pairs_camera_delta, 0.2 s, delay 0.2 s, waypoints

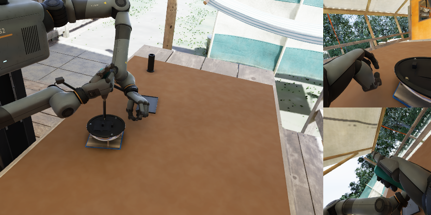R -201 -149 1005, 27 -75 60, 95 12 -28, 0, tips 72 93 78, 24 39 91, 6 28 76, -12 26 71. L -108 58 1100, -7 99 -12, -78 2 62, 1, tips 17 -34 107, 25 -59 109, 6 -44 75, -13 -40 67. Base. Camera 1478, 10 -83 -55

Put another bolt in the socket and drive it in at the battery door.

R: position x=+1 y=-3 z=+3 rotation rx=-0.2 ry=-0.1 rz=+0.0 thumb thumb_x=-6 thumb_y=+3 thumb_z=+1 index index_x=+0 index_y=-1 index_z=-8 middle middle_x=+0 middle_y=+2 middle_z=-7 ring ring_x=+0 ring_y=+2 ring_z=-5 | L: position x=+0 y=+0 z=+0 rotation rx=+0.0 ry=-0.1 rz=+0.4 grip=-1 thumb thumb_x=+0 thumb_y=+0 thumb_z=+0 index index_x=+0 index_y=+0 index_z=+0 middle middle_x=+0 middle_y=+0 middle_z=-1 ring ring_x=+0 ring_y=+0 ring_z=-1 | base forward=+0 left=+0 turn_left=+0.0
